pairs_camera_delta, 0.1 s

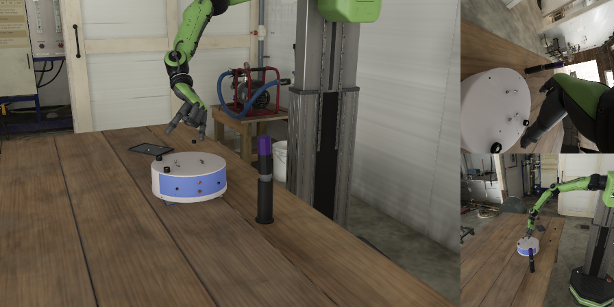R -125 -56 1249, -32 93 -18, 83 19 -52, 71, tips 16 -12 123, 15 106 124, 6 43 74, -10 41 66. Base. Camera 508, -1 -95 -31

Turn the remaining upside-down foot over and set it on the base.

position x=+1 y=+1 z=-3 rotation rx=+0.3 ry=+1.4 rz=+0.7 grip=-4 thumb thumb_x=+0 thumb_y=+5 thumb_z=+1 index index_x=+0 index_y=-5 index_z=+1 middle middle_x=+0 middle_y=+0 middle_z=+0 ring ring_x=+0 ring_y=+0 ring_z=+0
